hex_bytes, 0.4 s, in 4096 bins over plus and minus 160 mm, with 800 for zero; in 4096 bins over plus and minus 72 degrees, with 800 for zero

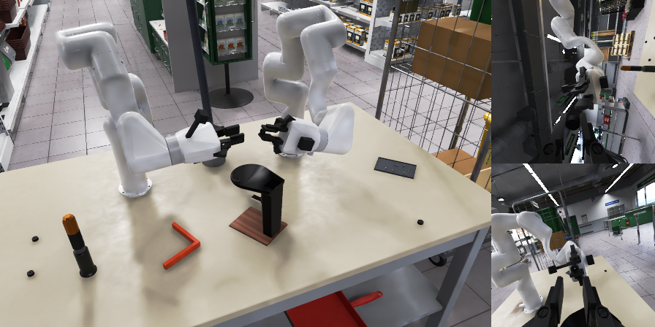R -47 492 880, 93 -5 36, 36 27 -90, 27. L 53 508 917, -88 -34 -34, -32 94 -12, 18. Camera 856, -1 55 83, 100 3 0

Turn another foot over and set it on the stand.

8BF7E785983D9CE69BB2580E80790D81C804803DD8
